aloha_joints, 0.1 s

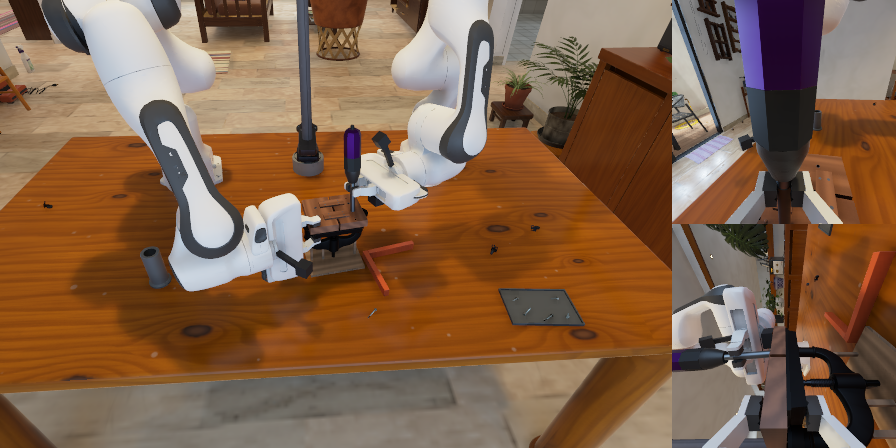R joints 2 40 18 117 79 82 -65, 477 9 133, -40 92 0, 0 0 -100, 34. L joints -4 5 21 161 130 79 4, 430 95 205, 41 -91 0, -91 -41 -10, 10. Camera 1118 3 669, -78 6 -63, 7 100 1
[-0.078, 0.082, 0.370, 2.810, 2.267, 1.383, 0.077, 0.13, 0.039, 0.703, 0.321, 2.049, 1.371, 1.429, -1.130, 0.42]

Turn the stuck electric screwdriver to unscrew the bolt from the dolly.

[-0.079, 0.078, 0.369, 2.810, 2.257, 1.376, 0.088, 0.00, 0.039, 0.703, 0.324, 2.052, 1.377, 1.429, -1.131, 0.00]
